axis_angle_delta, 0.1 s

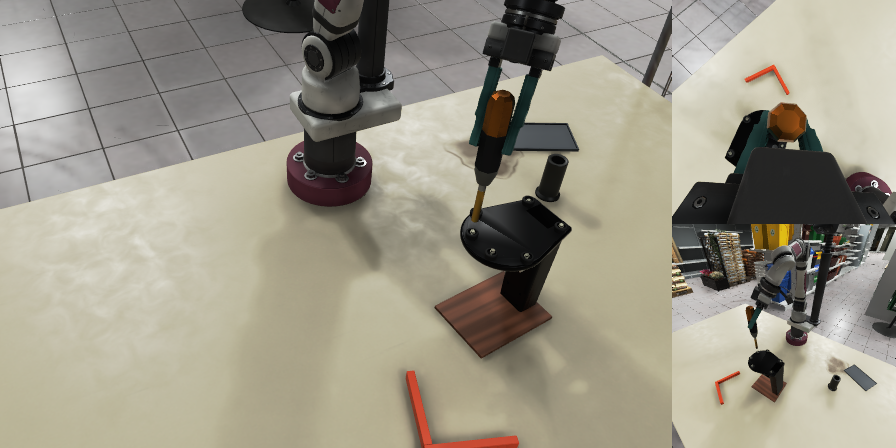R 412 30 369, 32 -39 -87, -78 -63 0, 30. Camera 937 -445 871, -65 32 -69, 42 91 2

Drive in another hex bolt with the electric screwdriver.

position: 0.5 -0.2 -0.3; rotation: 0.42 0.91 0.00 1.8; gripper: 0.0
